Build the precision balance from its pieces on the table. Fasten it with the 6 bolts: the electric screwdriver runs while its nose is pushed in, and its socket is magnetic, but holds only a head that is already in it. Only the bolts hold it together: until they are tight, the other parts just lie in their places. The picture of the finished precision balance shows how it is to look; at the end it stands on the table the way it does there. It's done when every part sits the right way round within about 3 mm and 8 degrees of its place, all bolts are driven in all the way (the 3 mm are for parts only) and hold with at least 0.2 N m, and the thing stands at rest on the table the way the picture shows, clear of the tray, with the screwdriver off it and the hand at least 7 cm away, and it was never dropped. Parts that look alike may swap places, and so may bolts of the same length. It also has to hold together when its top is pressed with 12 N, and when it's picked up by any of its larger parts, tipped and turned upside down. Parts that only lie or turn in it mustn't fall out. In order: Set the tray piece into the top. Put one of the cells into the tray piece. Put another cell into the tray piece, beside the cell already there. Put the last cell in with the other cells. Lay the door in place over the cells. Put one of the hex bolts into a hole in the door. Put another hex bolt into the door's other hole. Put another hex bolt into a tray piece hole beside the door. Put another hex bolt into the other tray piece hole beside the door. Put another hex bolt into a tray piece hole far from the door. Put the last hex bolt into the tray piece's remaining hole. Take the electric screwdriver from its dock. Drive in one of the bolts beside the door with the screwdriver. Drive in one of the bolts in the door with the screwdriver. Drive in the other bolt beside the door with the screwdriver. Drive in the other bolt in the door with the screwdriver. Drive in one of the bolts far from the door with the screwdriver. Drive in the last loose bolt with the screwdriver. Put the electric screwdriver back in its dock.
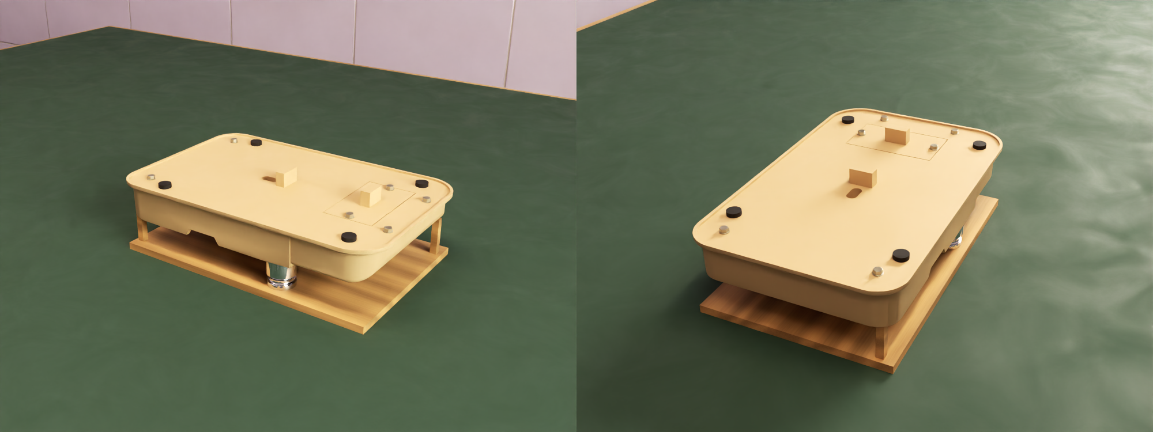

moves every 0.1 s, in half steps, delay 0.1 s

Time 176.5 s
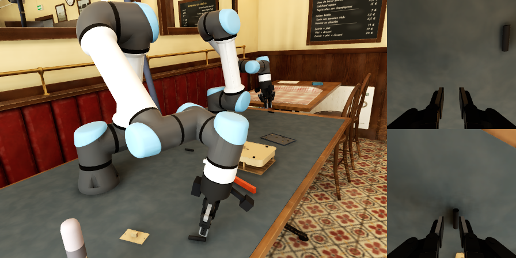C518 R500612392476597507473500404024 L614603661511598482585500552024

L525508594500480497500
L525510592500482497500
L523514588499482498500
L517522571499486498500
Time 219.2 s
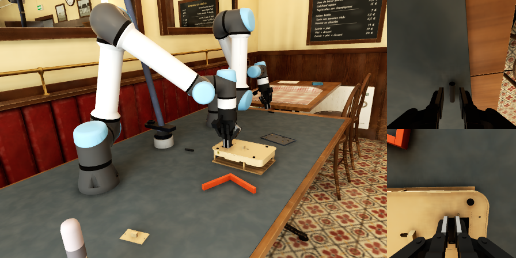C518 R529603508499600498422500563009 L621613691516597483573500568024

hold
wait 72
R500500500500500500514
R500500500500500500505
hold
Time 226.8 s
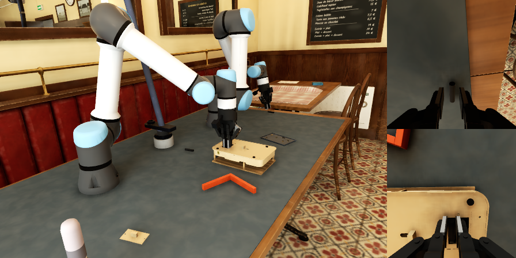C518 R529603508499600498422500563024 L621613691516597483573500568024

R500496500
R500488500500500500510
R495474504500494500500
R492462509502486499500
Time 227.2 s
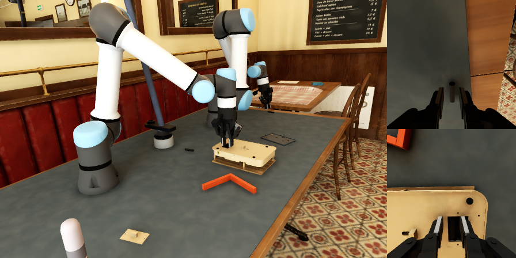C518 R529602508498600498422500563023 L621613691516597483573500568024

R481462517503472498500
R470468526506456498500
R462474532508446497500
R460480533508444497500
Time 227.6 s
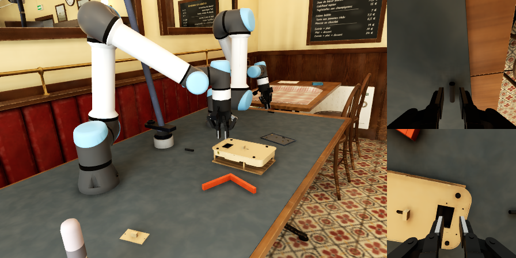C518 R524594513501600502409500540024 L621613691516597482573500568024

R457486536509442498500
R458492535508442501500
R457500533508442501500
R460506533508444501500
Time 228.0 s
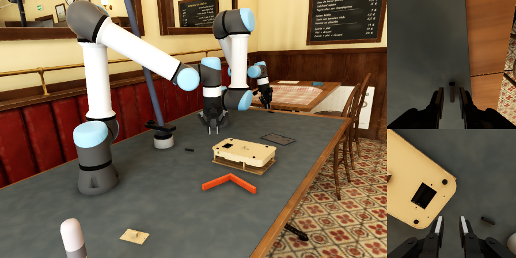C518 R515591521499600508400500497024 L621613691516597482573500568024

R458516535508442504500
R458524535508442504500
R459534532508444504500
R458544530508442507500
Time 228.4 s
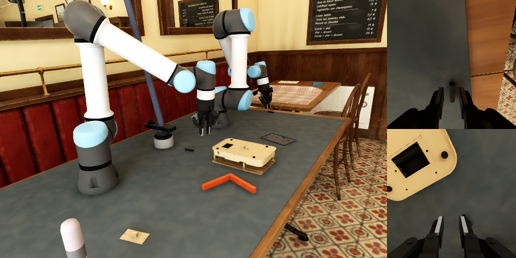C518 R506595528493599513411499455024 L621613691516597483573500568024

R458548530508442507500
R459548532508444507500
R462548529505450506500
R470544523504460505500
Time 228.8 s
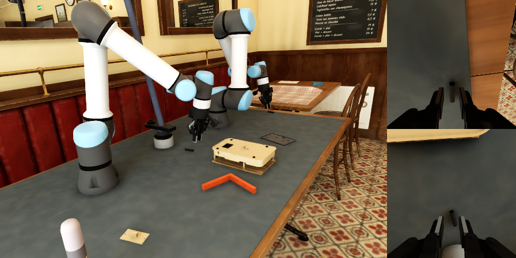C518 R496606535482598512438498421024 L621613691516597483573500568024

R482534516502474503500
R493524508
R498514501502498499500
hold
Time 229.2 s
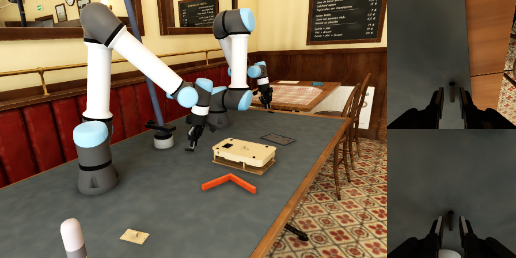C518 R493613538478597510452498413024 L621613691516597483573500568024

R502502499500500500500
R502500499
hold
hold
hold
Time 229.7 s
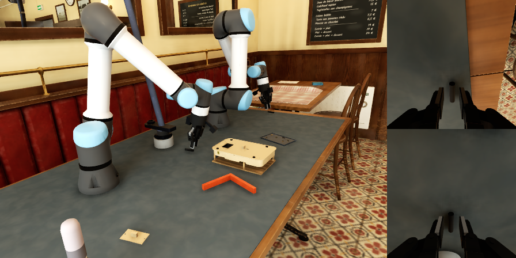C518 R493613538478597511452499412024 L621613691516597483573500568024

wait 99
R498504501
R497510502
R495516504501502502500
R497520502
R498518501
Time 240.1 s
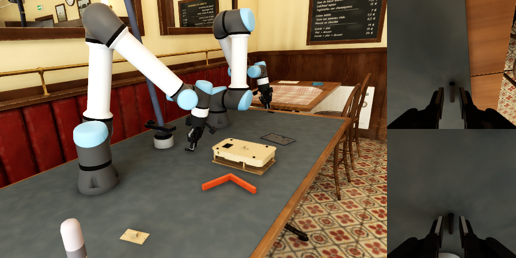C518 R493615538478597511451499413024 L621613691516597483573500568024

R500514500
R500508500
R500504500500500500476
hold
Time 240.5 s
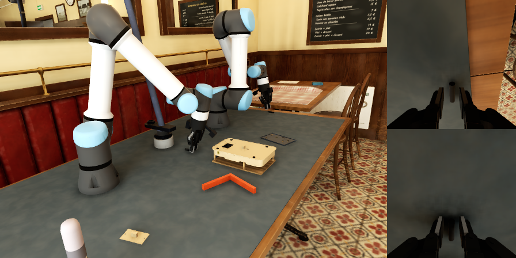C518 R492618538478597511451499413024 L621613691516597483573500568024

hold
hold
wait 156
R500496500
R500488500
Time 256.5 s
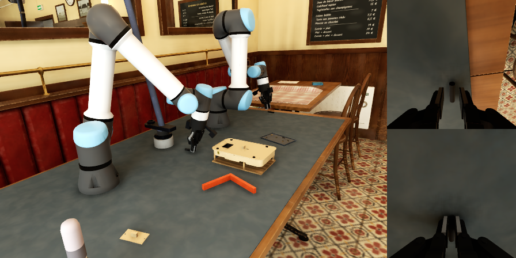C518 R492618538478597511451499413009 L621613691516597483573500568024

R503476498499504498500
R509460493499514498500
R519446485496526498500
R530438477495544496500
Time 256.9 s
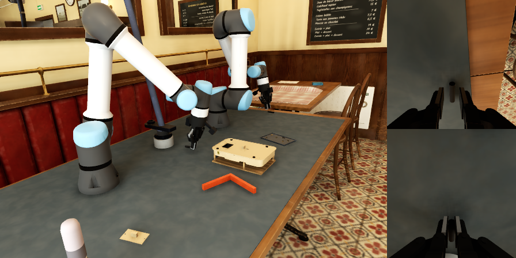C518 R493613537479597512447499415009 L621613691516597482573500568024

R538436471494558495500
R543434467494562495500
R543438467492562496500
R540450467492560496500
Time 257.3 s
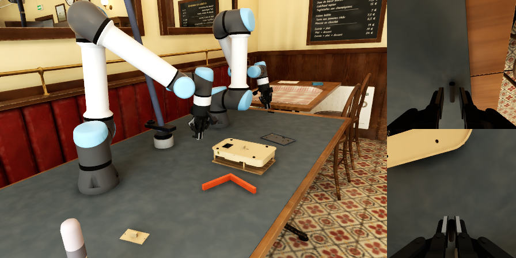C518 R501599531488598514418498443009 L621613691516597482573500568024

R542460465492562496500
R540474467490560497500
R540488467489562499500
R540500467490562500500
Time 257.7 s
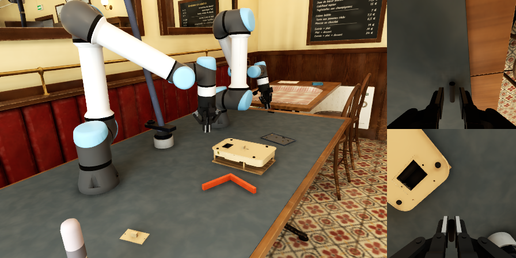C518 R510590524497599511401499486009 L621613691516597483573500568024

R538508468490562500500
R540514469490560500500
R538520468491560502500
R535522470492556503500
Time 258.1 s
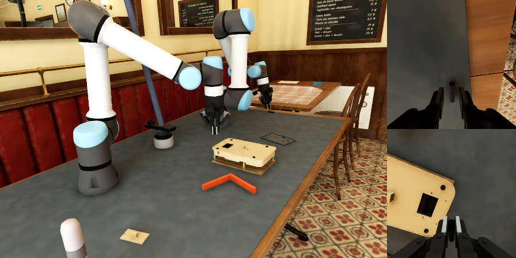C518 R519591517500600503405499533009 L621613691516597483573500568024

R528522478494546502500
R516522488496526501500
R506516495
hold
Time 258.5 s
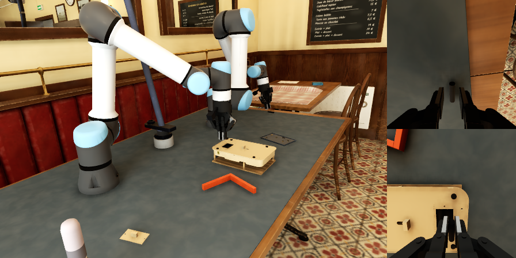C518 R525596512498600499421499562009 L621613691516597483573500568024

hold
R498500501
hold
hold
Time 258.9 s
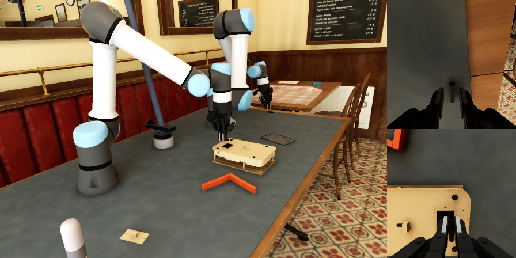C518 R525597512499600499421500562009 L621613691516597483573500568024

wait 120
R500504500
R499512498
R499518498
R502520499
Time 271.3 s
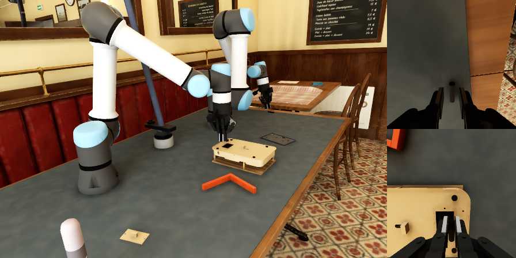C518 R525598512499600499421500562009 L621613691516597483573500568024

R500518500
R500514500
R501512502
R501510502
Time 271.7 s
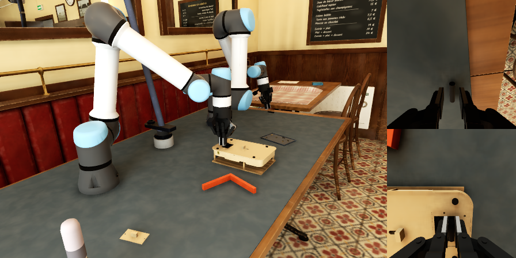C518 R525602512499600499421500562009 L621613691516597483573500568024

hold
hold
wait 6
R500500500500502500500
hold
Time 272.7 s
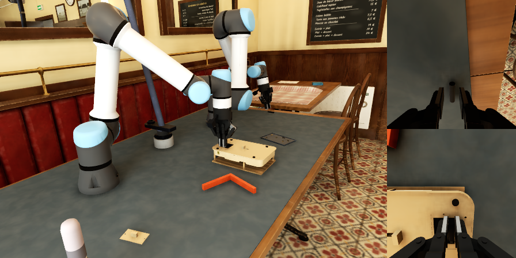C518 R525603512499600499421500562009 L621613691516597483573500568024

hold
hold
hold
hold
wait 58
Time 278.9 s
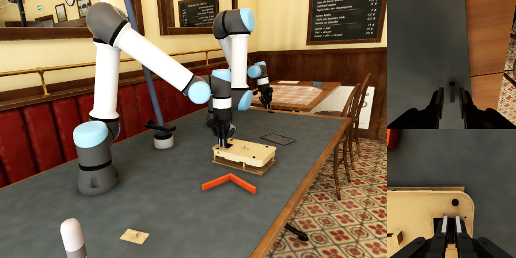C518 R525603512498600499422500562009 L621613691516597483573500568024

hold
hold
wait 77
R500500500500500500514
R500500500500500500506
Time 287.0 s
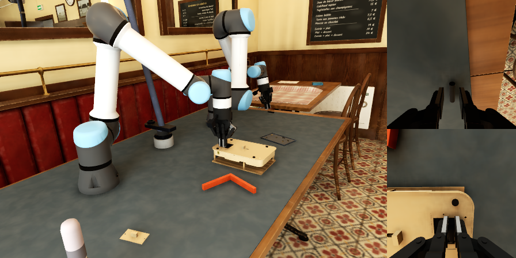C518 R525603512498600499422500562010 L621613691516597483573500568024

hold
R500492500 L500506500500498500500
R500484500500500500511 L501512502
R497472492500502500500 L503516500
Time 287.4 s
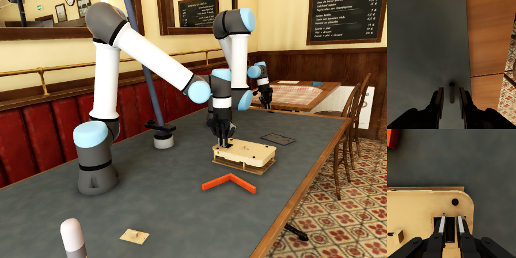C518 R525602512499600499422500562015 L621614691516597483573500569024

R488466481500506500500 L503518500
R475474458500512500500 L501518502
R460488435500520500500 L501514502
R451500424500524500500 L500508500
